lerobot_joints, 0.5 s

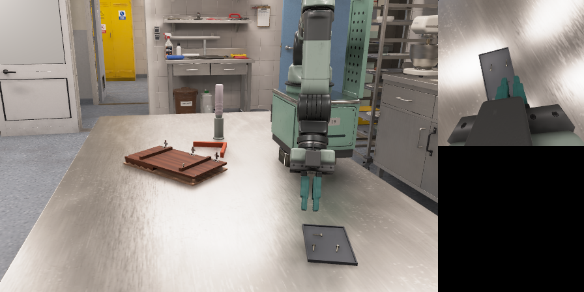R joints -68 53 2 112 2 -14 -3, 189 480 73, 16 46 -87, 94 -34 0, 13. Camera 513 1210 443, -16 -94 -29, -99 16 0
{"j1.pos": -68.3, "j2.pos": 52.9, "j3.pos": 1.5, "j4.pos": 111.9, "j5.pos": 1.9, "j6.pos": -14.1, "j7.pos": -2.9, "grip.pos": 14}

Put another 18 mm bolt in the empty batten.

{"j1.pos": -86.1, "j2.pos": 62.4, "j3.pos": -7.5, "j4.pos": 104.3, "j5.pos": 22.7, "j6.pos": -26.1, "j7.pos": 1.9, "grip.pos": 14}
